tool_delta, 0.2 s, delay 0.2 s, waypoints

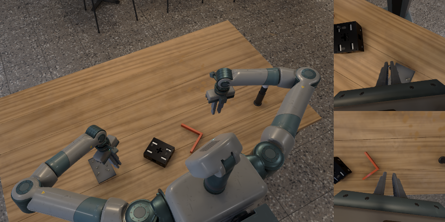R 261 1226 839, 0 100 0, 96 0 28, 21. L -234 1330 588, 24 97 -10, -45 2 -89, 8. Base. Camera 1403, 1 83 56, 100 -1 0

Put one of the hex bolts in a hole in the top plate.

R500500500500500499500 L578409497506550494492 B500500500
